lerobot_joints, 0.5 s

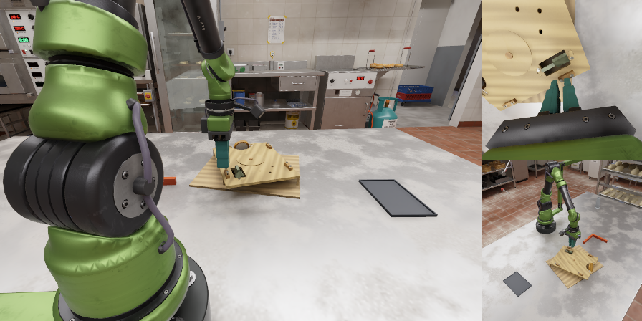R joints 16 19 1 119 -14 49 -112, 341 -92 71, -1 0 -100, -100 9 1, 12. Camera -174 -122 314, 90 -2 -43, -3 -100 -1
{"j1.pos": 16.0, "j2.pos": 18.8, "j3.pos": 1.2, "j4.pos": 119.1, "j5.pos": -13.6, "j6.pos": 49.2, "j7.pos": -112.1, "grip.pos": 13}

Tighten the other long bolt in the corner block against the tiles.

{"j1.pos": 19.8, "j2.pos": 18.6, "j3.pos": 5.5, "j4.pos": 119.9, "j5.pos": -15.7, "j6.pos": 48.6, "j7.pos": -132.0, "grip.pos": 13}
